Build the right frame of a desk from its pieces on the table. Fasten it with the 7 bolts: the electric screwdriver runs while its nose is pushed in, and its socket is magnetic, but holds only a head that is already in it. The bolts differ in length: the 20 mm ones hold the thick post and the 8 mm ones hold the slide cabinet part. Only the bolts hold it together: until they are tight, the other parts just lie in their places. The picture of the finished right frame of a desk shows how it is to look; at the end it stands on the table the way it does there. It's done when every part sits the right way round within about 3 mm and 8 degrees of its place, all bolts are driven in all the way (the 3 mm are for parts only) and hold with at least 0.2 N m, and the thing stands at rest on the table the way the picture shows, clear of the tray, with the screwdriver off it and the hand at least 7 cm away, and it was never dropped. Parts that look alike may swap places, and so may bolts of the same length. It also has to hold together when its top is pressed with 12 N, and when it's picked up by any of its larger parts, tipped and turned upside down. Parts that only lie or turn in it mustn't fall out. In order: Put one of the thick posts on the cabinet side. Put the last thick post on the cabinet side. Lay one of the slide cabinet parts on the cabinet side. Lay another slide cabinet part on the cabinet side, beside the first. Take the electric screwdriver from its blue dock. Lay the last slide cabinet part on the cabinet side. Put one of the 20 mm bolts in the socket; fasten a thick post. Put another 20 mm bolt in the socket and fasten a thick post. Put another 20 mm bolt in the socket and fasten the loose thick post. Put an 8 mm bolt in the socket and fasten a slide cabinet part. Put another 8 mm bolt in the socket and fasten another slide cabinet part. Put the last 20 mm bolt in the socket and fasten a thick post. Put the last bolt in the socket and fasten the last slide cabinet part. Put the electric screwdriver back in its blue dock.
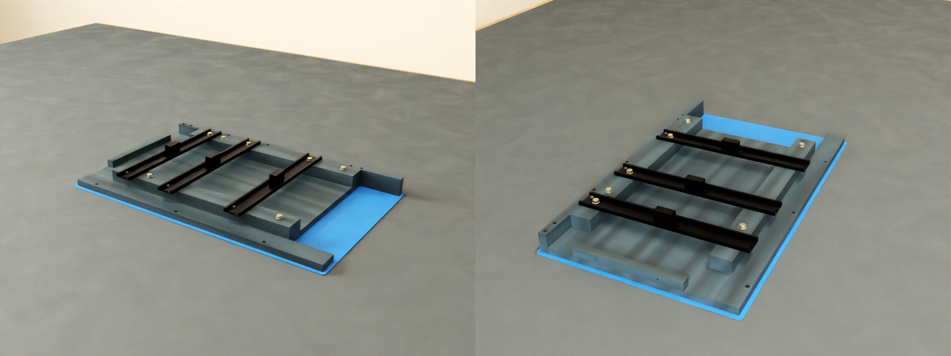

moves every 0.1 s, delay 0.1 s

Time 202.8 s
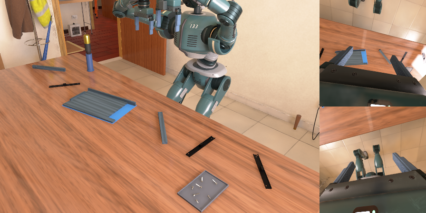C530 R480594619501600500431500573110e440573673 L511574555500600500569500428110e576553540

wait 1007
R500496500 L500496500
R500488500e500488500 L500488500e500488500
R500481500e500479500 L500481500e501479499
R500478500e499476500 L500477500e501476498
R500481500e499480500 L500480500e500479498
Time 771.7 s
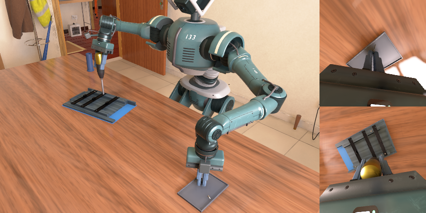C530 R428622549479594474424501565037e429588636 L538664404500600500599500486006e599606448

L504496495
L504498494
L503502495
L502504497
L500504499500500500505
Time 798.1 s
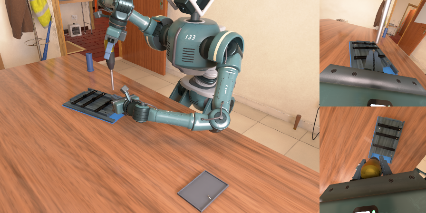C530 R449593507466594501504501600037e441548577 L451638507438510578578500562002e560641465

R500509499e500501499
R501506500
R501504500
R500503499
R500501499
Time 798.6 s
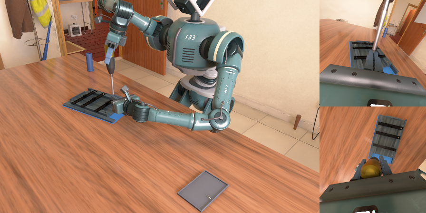C530 R448597506466594501504501600037e441549577 L451638507438511578578500562002e560641465

R501500499
hold
R501499501
R500499502
R499499501
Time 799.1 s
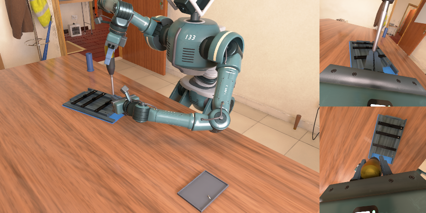C530 R449598507466594501504501600037e441549577 L451638507438511578578500562002e560641465

hold
R499500498500498500500
R500500498500491500500
R500500498500482500500
R501500498500473500500
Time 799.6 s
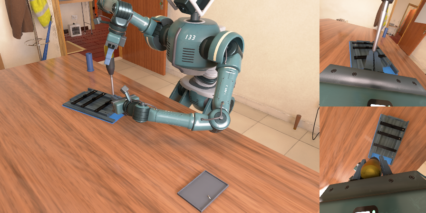C530 R448598506467594496490500599037e439550578 L451638507438511578578500562002e560641465

R501500497500467500500
R502500497500466500500e489507515
R502501497500466500500
R503500497500466500500
R503500498500467500500
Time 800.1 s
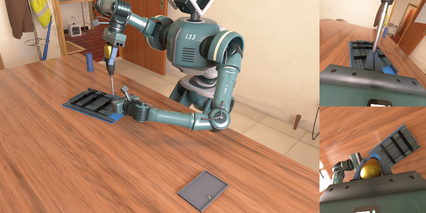C530 R449598504476594477433501574037e433555586 L451638507438511578578500562001e560640465

R503500498500467500500
R503500498500469500500
R503500498500473500500e495508507
R502500499500480500500
R501500500500493500500
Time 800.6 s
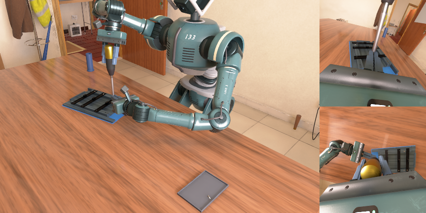C530 R451598503491594468405501530037e430561590 L451638507438511578578499562001e560641465

R499500501500504500500
R499500500500508500500
R499500500500509500500
R500500500500508500500
R500500501500505500500
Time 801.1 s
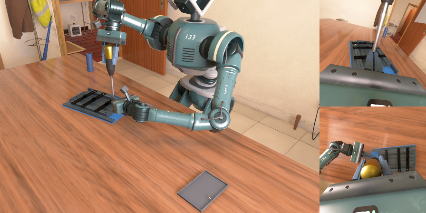C530 R451598503487594469409501541037e430560590 L451638507438511578578499562002e560640465

R501500500500500500500
R501500500500497500500
hold
hold
hold
